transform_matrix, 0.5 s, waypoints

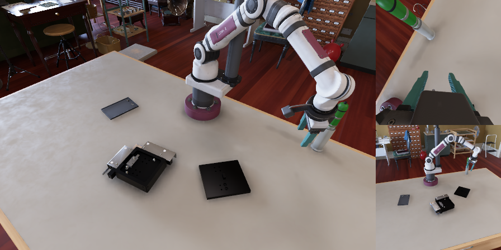R 82 434 160, -33 -3 -94, 81 50 -30, 50. Camera 693 424 652, -59 -43 -68, -60 80 1
matrix: -0.483 0.812 -0.328 0.082 0.864 0.502 -0.032 0.434 0.138 -0.299 -0.944 0.160; gripper: 0.050

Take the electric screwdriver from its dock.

matrix: -0.878 0.475 -0.058 0.003 0.476 0.879 -0.015 0.470 0.044 -0.041 -0.998 0.172
